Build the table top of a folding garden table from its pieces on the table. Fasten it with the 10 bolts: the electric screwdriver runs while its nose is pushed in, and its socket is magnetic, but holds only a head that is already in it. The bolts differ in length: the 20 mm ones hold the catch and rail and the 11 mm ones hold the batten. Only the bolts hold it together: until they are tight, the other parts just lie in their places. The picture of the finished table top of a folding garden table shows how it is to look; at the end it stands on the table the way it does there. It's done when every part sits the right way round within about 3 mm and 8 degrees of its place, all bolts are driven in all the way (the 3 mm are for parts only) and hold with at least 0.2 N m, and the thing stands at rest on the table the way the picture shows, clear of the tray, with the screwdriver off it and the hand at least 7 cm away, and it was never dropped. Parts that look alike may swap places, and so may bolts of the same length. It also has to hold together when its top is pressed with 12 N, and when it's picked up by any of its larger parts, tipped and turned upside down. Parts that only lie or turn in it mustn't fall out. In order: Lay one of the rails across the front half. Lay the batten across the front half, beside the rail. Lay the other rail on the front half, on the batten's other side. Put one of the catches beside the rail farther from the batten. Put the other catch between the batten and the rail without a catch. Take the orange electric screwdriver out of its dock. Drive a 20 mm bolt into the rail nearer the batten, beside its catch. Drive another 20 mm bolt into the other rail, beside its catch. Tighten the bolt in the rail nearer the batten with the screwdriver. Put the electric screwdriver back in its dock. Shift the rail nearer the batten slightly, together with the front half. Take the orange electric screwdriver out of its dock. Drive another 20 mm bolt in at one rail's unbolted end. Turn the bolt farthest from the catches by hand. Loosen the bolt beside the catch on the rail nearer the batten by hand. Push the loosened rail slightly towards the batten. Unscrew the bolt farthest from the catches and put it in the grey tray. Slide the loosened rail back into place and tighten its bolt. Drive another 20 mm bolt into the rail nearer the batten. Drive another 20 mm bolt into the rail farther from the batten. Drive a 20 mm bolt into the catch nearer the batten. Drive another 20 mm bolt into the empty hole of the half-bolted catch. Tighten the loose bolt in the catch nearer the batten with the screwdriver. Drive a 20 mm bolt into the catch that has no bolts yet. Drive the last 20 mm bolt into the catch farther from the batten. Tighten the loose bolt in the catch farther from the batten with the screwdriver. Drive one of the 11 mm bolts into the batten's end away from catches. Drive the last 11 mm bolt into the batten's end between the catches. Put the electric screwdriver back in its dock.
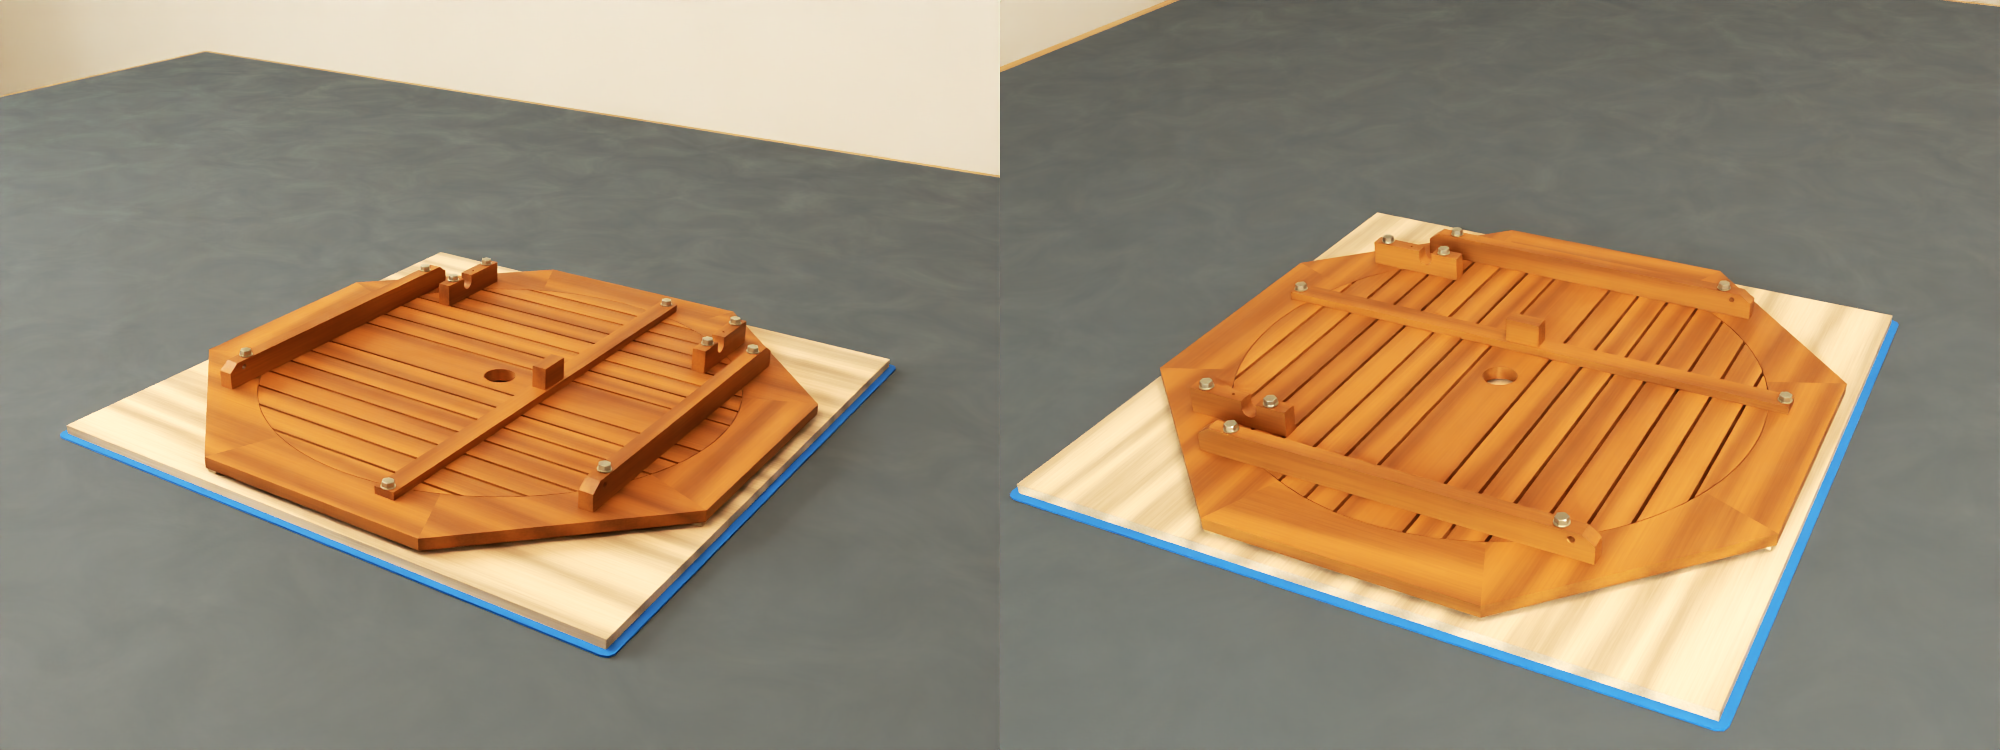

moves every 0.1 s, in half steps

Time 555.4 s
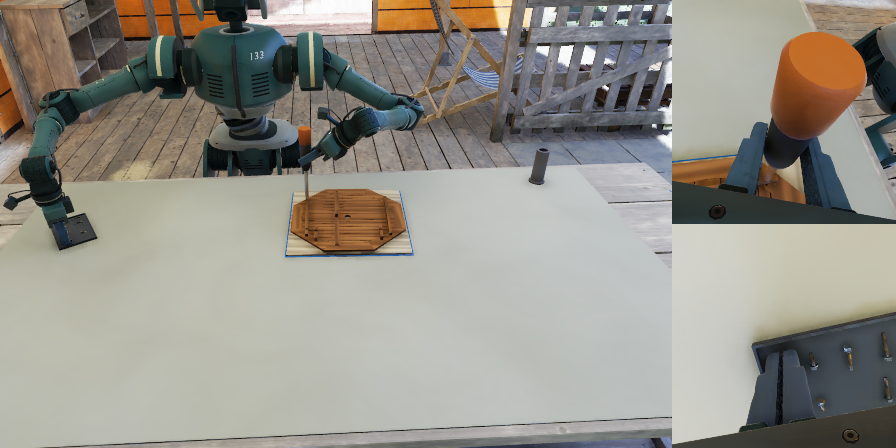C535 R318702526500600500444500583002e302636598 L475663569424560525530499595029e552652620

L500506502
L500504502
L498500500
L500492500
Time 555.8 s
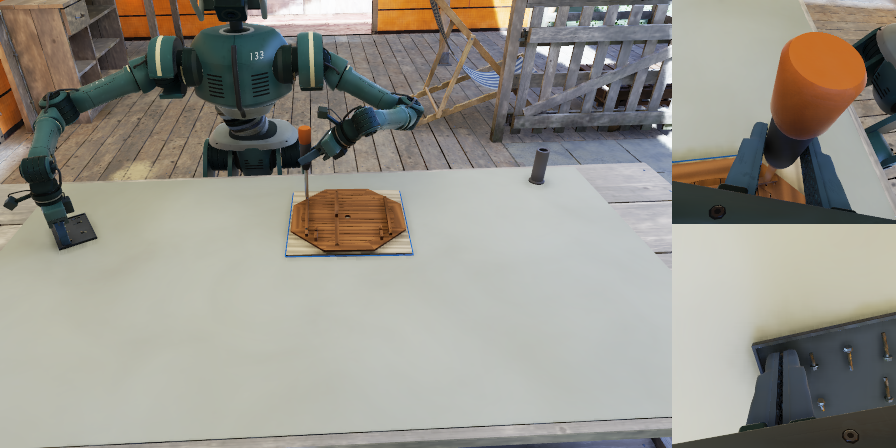C535 R318702526500600500444500583002e302636598 L475663569424560525530499595029e552652620

L500486500
L500478500
L500474500
L500474496
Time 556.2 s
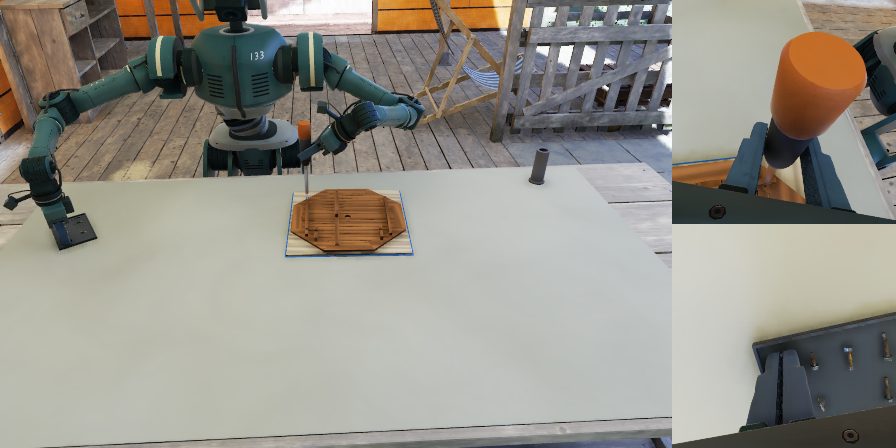C535 R318702526500600500444500583002e302636598 L475659569424560525530499595029e552651619

L500478494
L498482490
L499488486
L499494488
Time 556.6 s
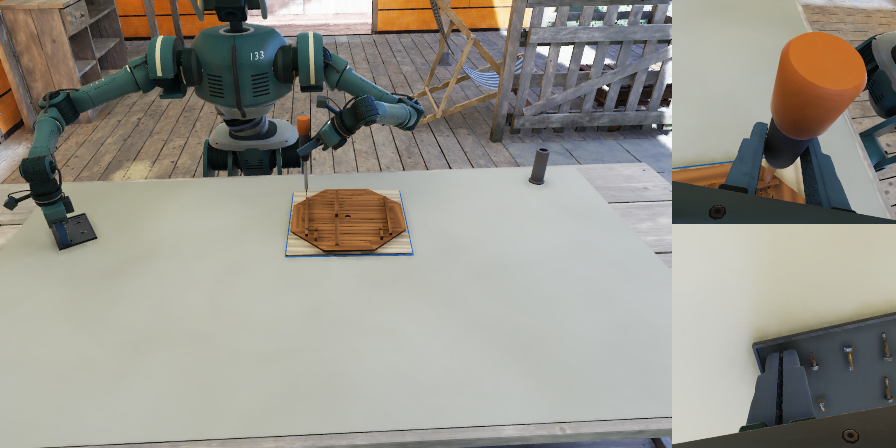C535 R318702526500600500444500583002e302636598 L475655567424560525531499595029e551651615

L500498494
L500498496
hold
hold
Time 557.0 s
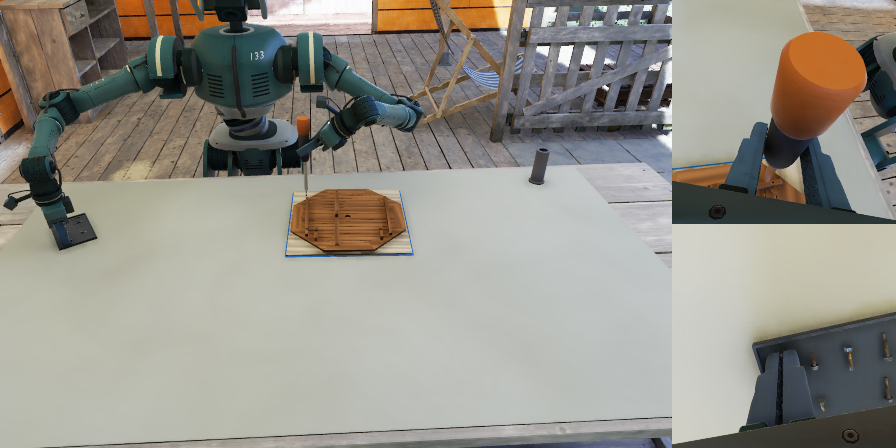C535 R318702526500600500444500583002e302636598 L475655566424560525531499595029e551651614

hold
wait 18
L500500502
L500502504
L502504506
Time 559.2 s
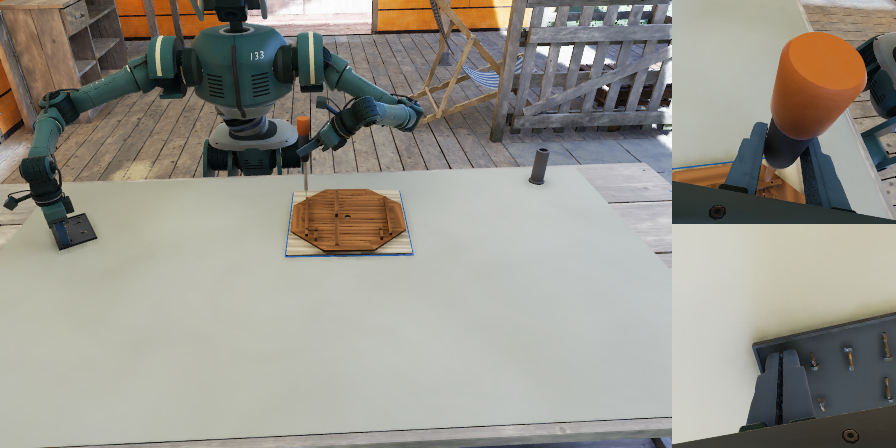C535 R318702526500600500444500583002e302636598 L475655566424560525530499595029e551651615

L502504508
L502504508
L500504508
L500504508
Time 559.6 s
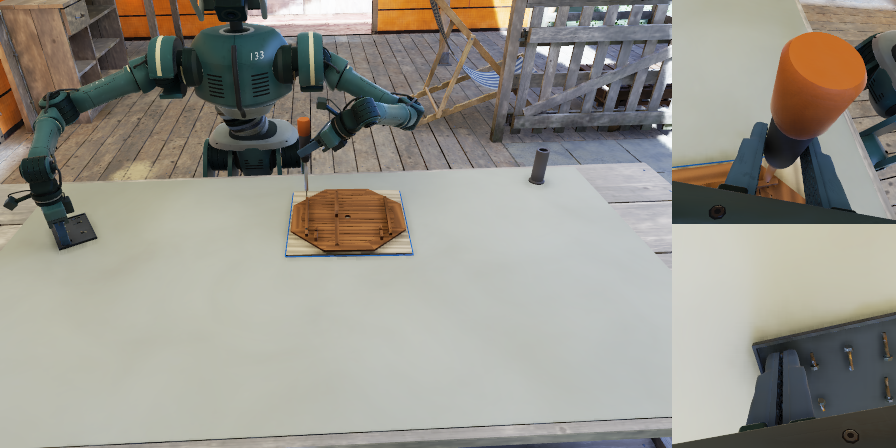C535 R318702526500600500444500583002e302636598 L475656568424560525531499595029e552651617

L502504506
L502504504
L500502504
L500502502
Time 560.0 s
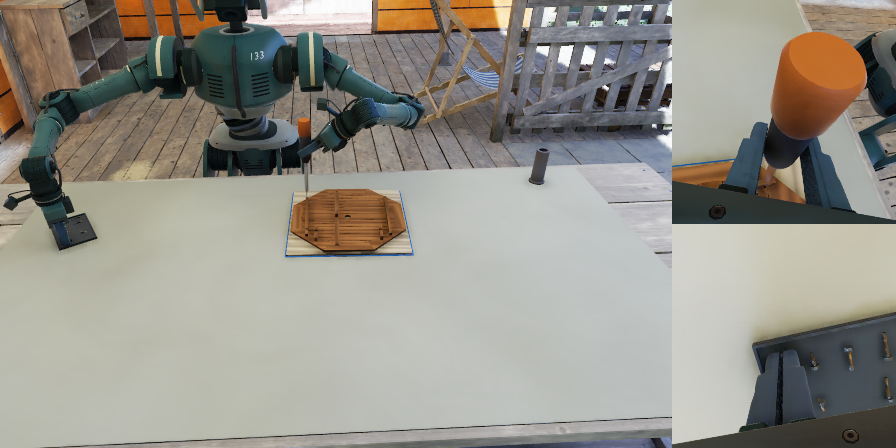C535 R318702526500600500444500583002e302636598 L475657569424560525530499595029e552650618

hold
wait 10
L500500500
L500504500
L500506500
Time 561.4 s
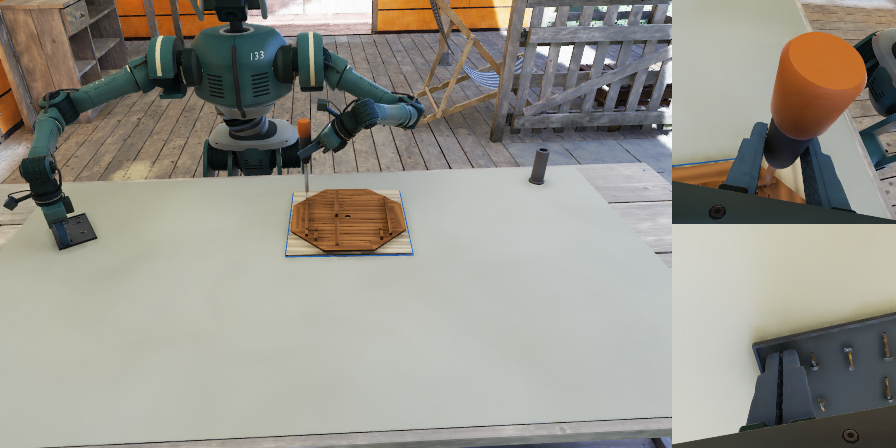C535 R318702526500600500444500583002e302636598 L475658569424560525531499595029e552650619

L500508500
L500508500
L500508500
L500508500
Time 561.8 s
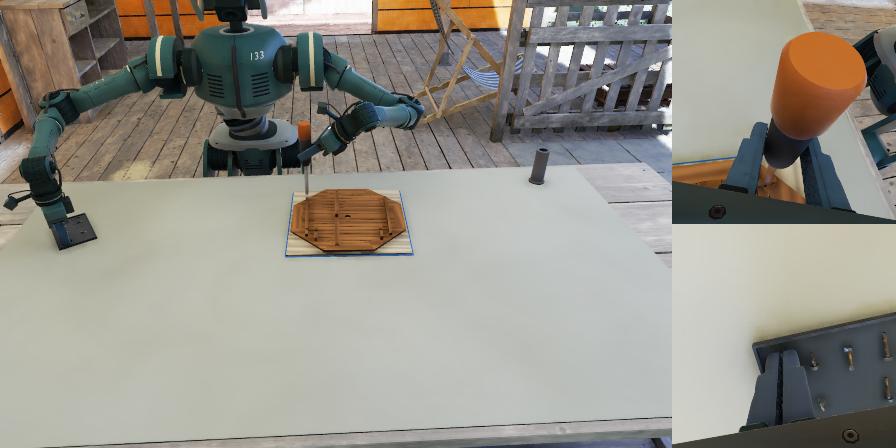C535 R318702526500600500444500583002e302636598 L475660569424560525530499595029e552651619

L500508500
L500508498
L500508498
L502508500
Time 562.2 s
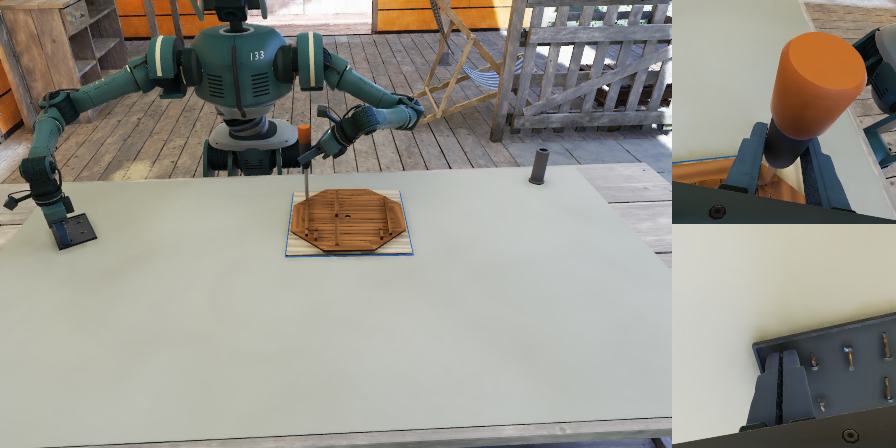C535 R318702526500600500444500583002e302636598 L475662569424560525531499595029e552652619

L502508500
L500498500500500500500
hold
hold
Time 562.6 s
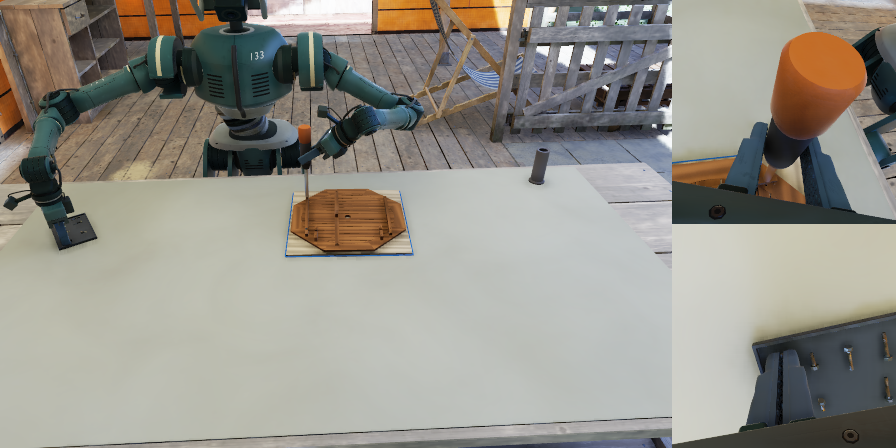C535 R318702526500600500444500583002e302636598 L475662569424560525531499595029e552652620

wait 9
L500502500
L500504500
L500508500
hold
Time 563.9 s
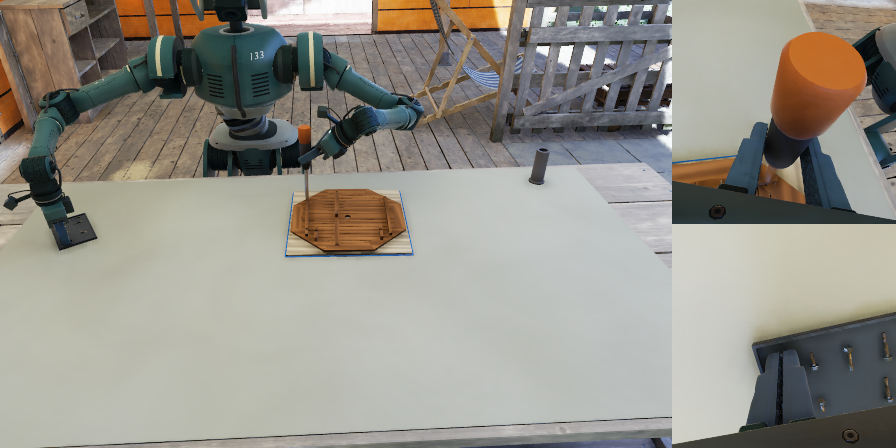C535 R318702526500600500444500583002e302636598 L475663569424560525531499595029e552652620

L500508500
hold
hold
hold
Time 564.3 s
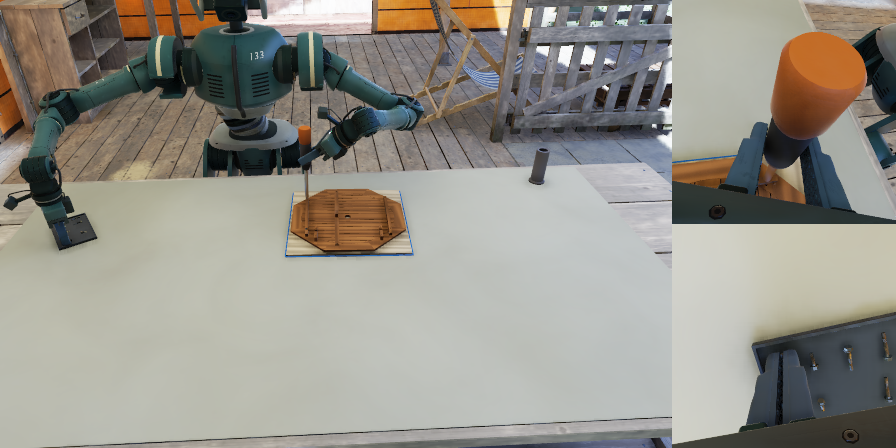C535 R318702526500600500444500583002e302636598 L475663569424560525530499595029e552652620

L500506500
L500508500
hold
hold
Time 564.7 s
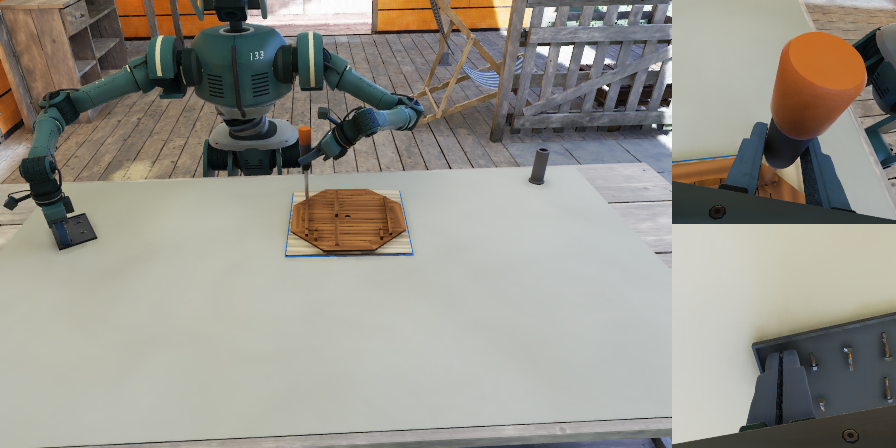C535 R318702526500600500444500583002e302636598 L475663569424560525530499595029e552652620

hold
hold
hold
hold
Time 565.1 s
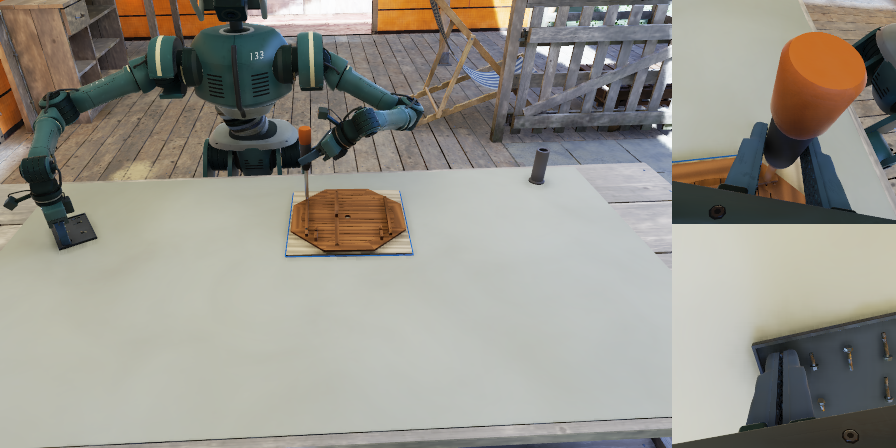C535 R318702526500600500444500583002e302636598 L475663569424560525530499595029e552652620

hold
hold
hold
hold
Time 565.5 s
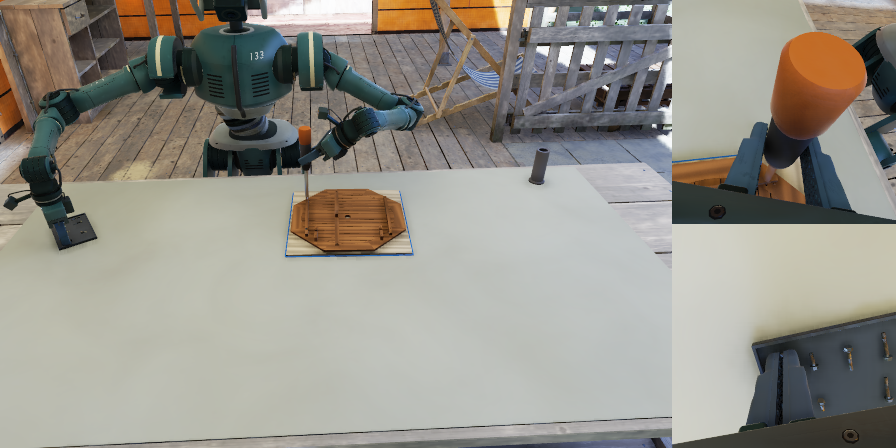C535 R318702526500600500444500583002e302636598 L475663569424560525530499595029e552652620

hold
hold
hold
hold
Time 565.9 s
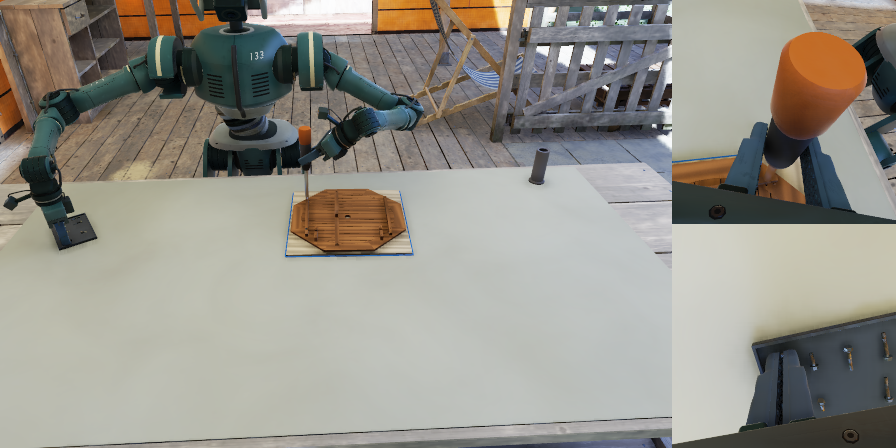C535 R318702526500600500444500583002e302636598 L475663569424560525530499595029e552652620

hold
hold
hold
hold
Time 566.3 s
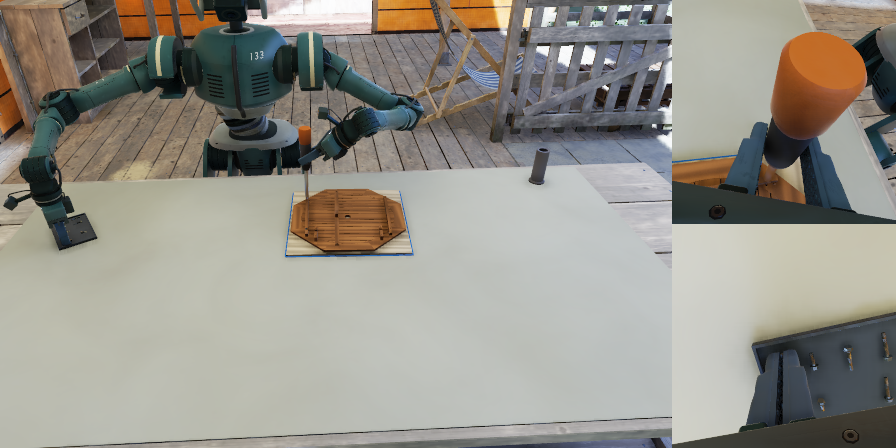C535 R318702526500600500444500583002e302636598 L475663569424560525530499595029e552652620

hold
hold
hold
hold
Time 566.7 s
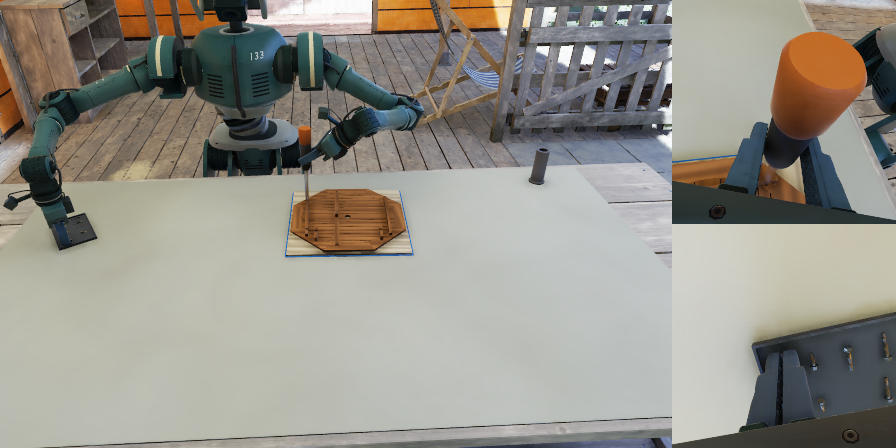C535 R318702526500600500444500583002e302636598 L475663569424560525530499595029e552652620

hold
hold
hold
hold
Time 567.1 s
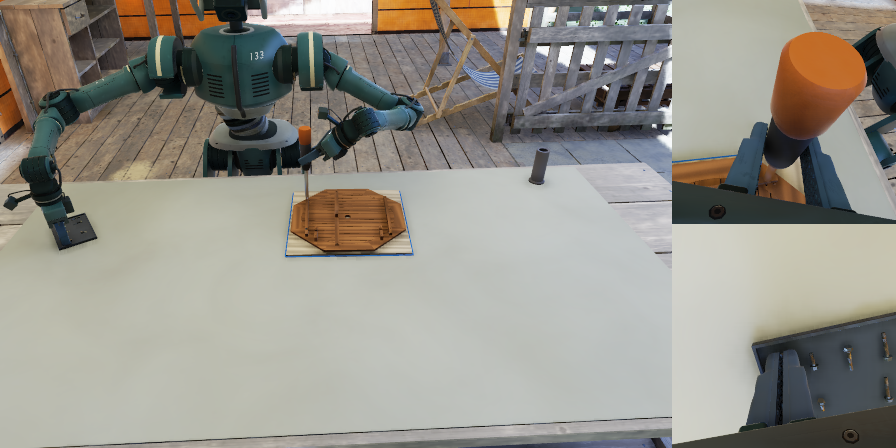C535 R318702526500600500444500583002e302636598 L475663569424560525530499595029e552652620

hold
hold
hold
hold
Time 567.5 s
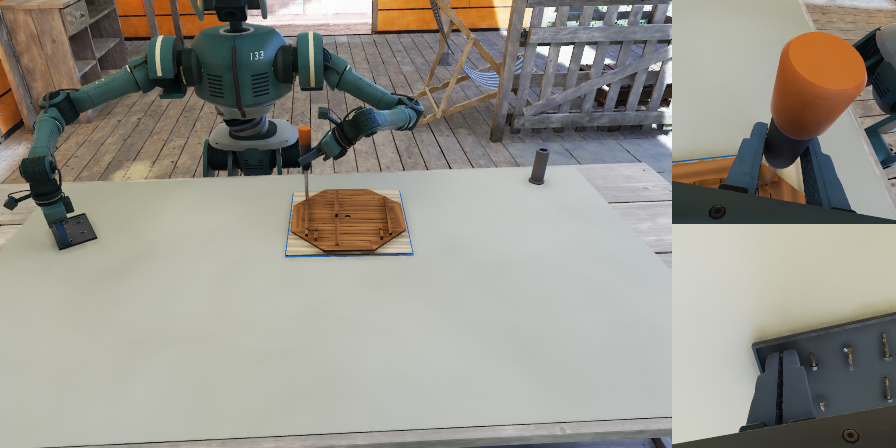C535 R318702526500600500444500583002e302636598 L475663569424560525530499595029e552652620

hold
hold
hold
hold
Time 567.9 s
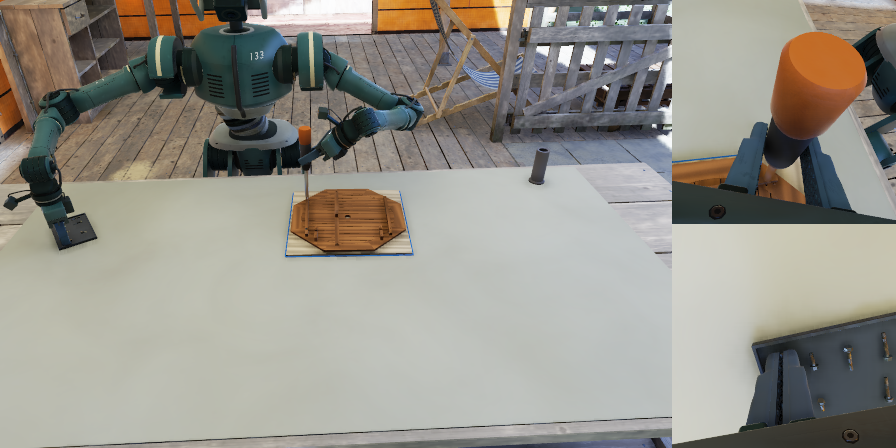C535 R318702526500600500444500583002e302636598 L475663569424560525530499595029e552652620

hold
hold
hold
hold
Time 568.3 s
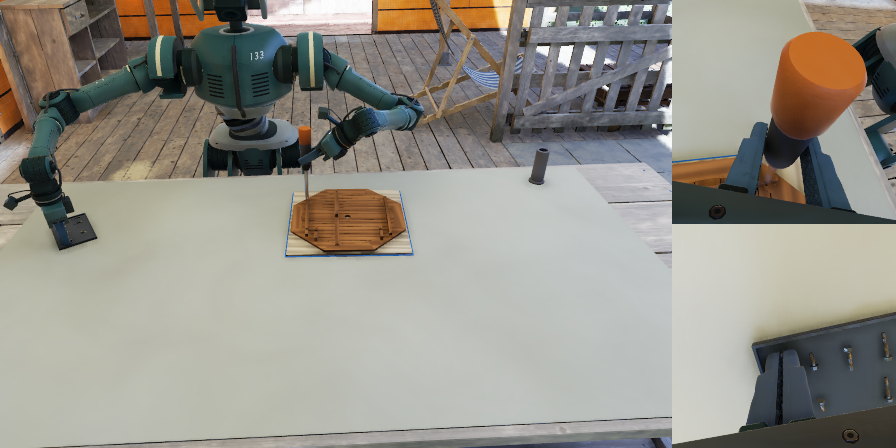C535 R318702526500600500444500583002e302636598 L475663569424560525530499595029e552652620

L500508500
hold
L500508498
hold
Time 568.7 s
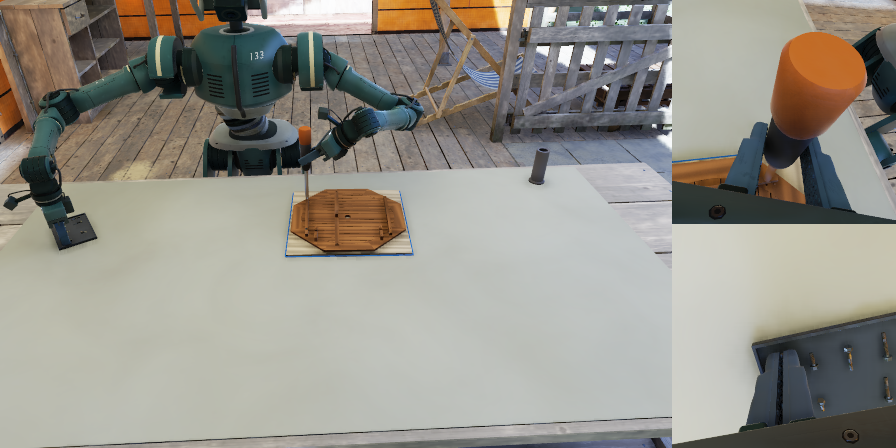C535 R318702526500600500444500583002e302636598 L475663569424559525530499595029e552652620

hold
hold
L502508500
L502508502
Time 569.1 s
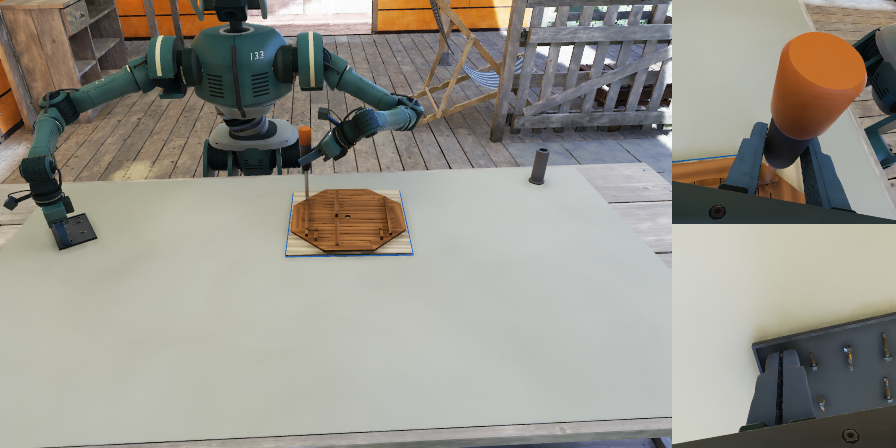C535 R318702526500600500444500583002e302636598 L475663569423559525531499595029e552652620

hold
L500508502
L498508502
hold
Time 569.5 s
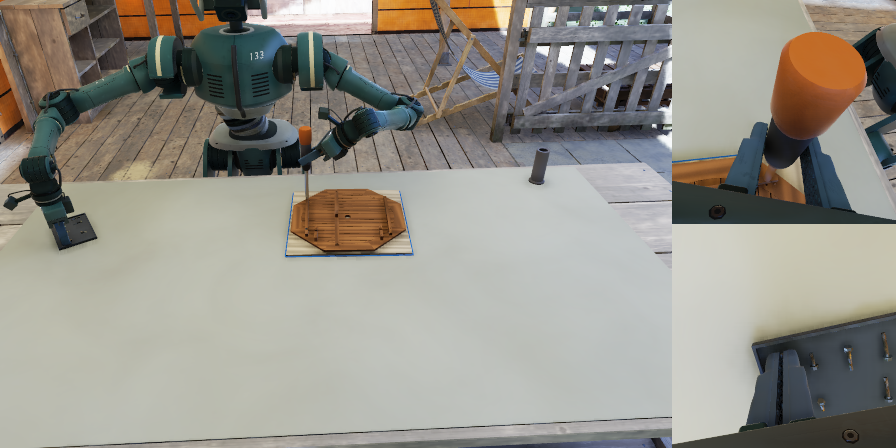C535 R318702526500600500444500583002e302636598 L475663569423559525530500595029e552652620

L498508502
L496508502
L496508500
L498508498
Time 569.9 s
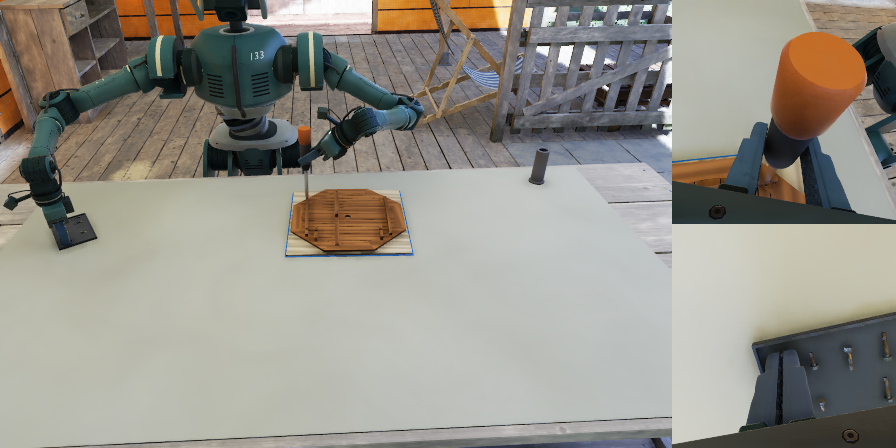C535 R318702526500600500444500583002e302636598 L475663569424560525530499595029e552652620

hold
L498508498
L500508498
hold
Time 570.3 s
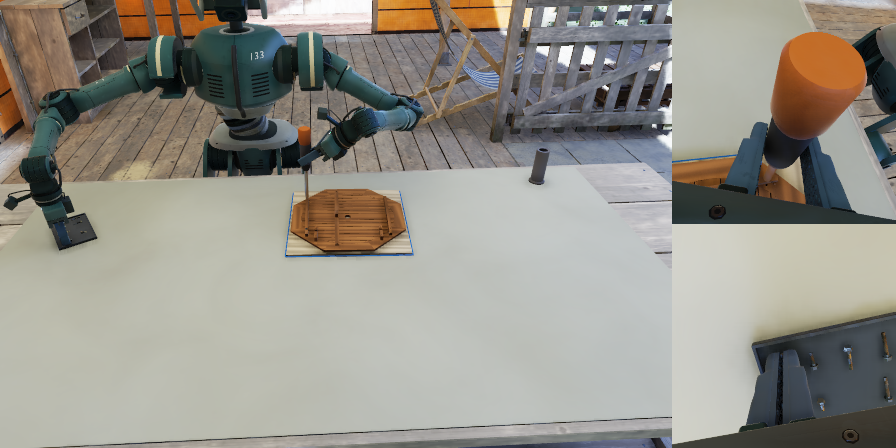C535 R318702526500600500444500583002e302636598 L475663569424560525531499595029e552652620

L500506500
L500508502
hold
hold
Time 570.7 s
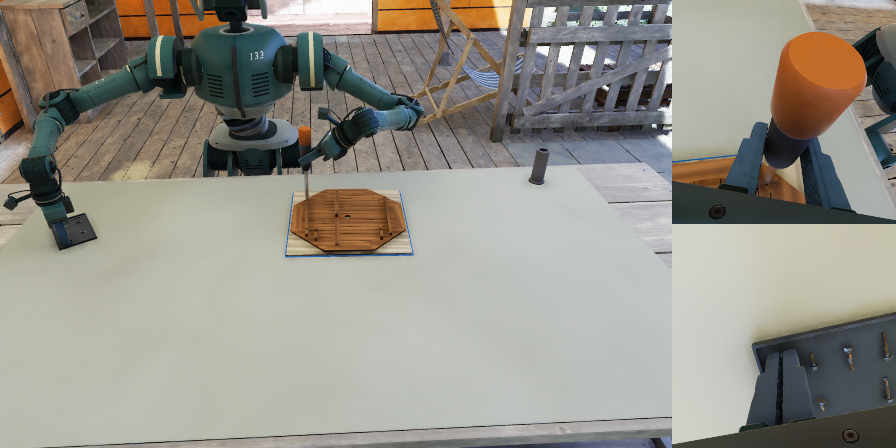C535 R318702526500600500444500583002e302636598 L475663569424560525530499595029e552652620

hold
hold
hold
hold
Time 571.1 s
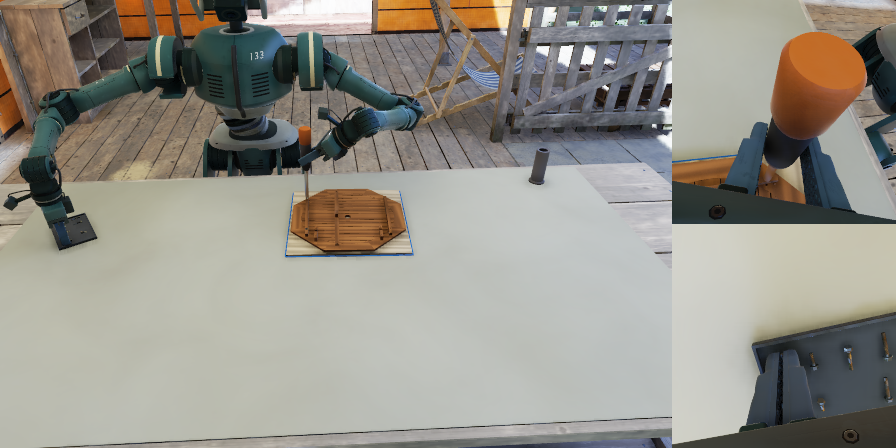C535 R318702526500600500444500583002e302636598 L475663569424560525530499595029e552652620

hold
hold
hold
hold
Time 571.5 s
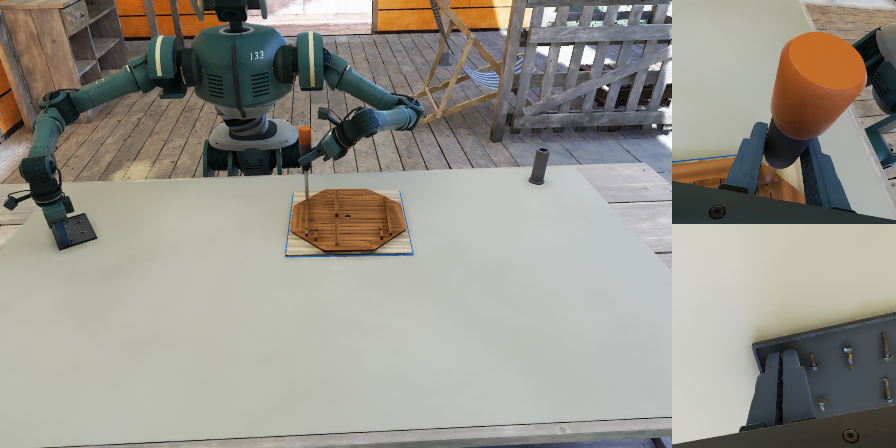C535 R318702526500600500444500583002e302636598 L475663569424560525530499595029e552652620

hold
hold
hold
hold
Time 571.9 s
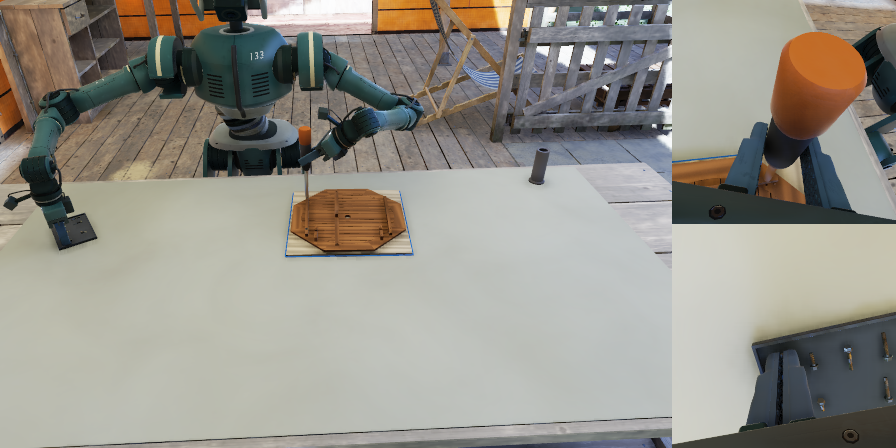C535 R318702526500600500444500583002e302636598 L475663569424560525530499595029e552652620

hold
hold
hold
hold
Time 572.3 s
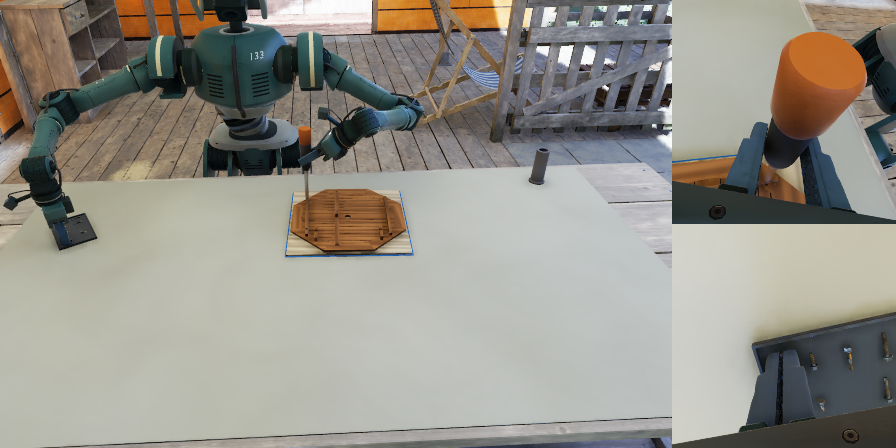C535 R318702526500600500444500583002e302636598 L475663569424560525530499595029e552652620

hold
hold
hold
hold
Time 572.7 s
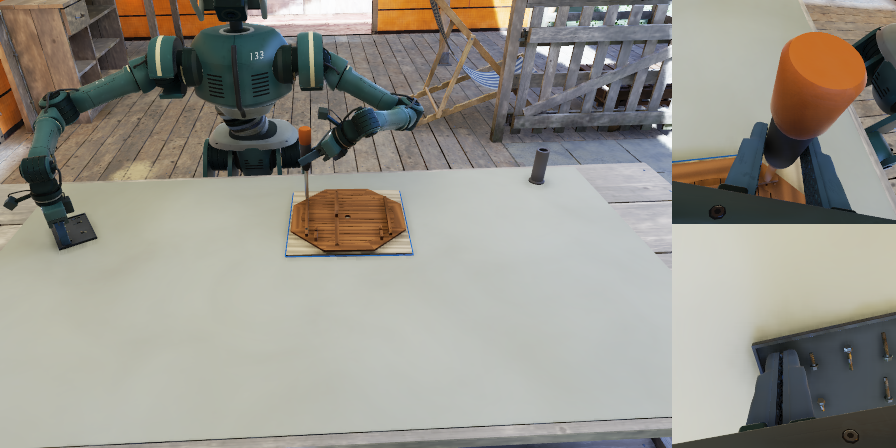C535 R318702526500600500444500583002e302636598 L475663569424560525530499595029e552652620

hold
hold
hold
hold
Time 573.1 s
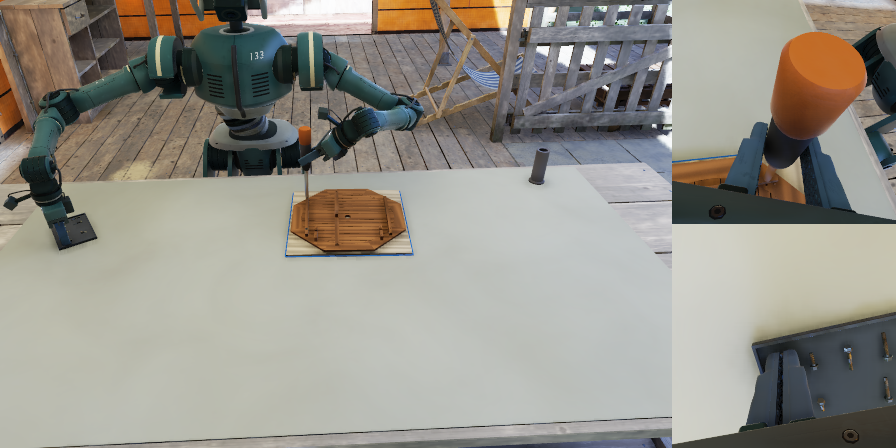C535 R318702526500600500444500583002e302636598 L475663569424560525530499595029e552652620

hold
hold
hold
hold
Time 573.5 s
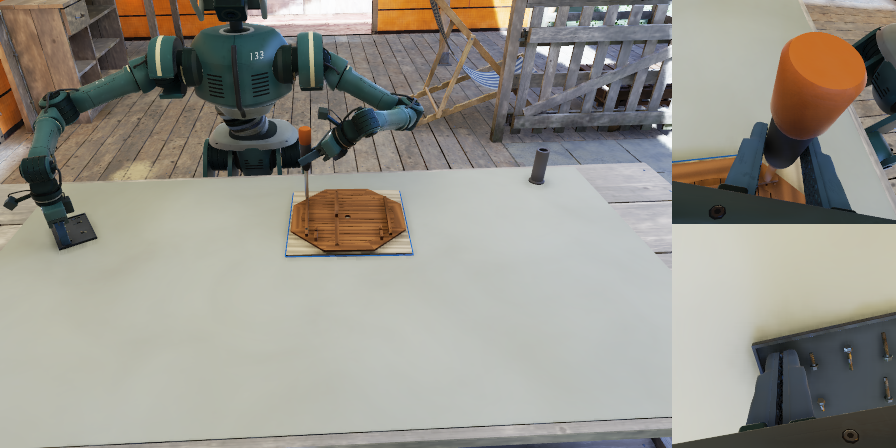C535 R318702526500600500444500583002e302636598 L475663569424560525530499595029e552652620

hold
hold
hold
L500506498
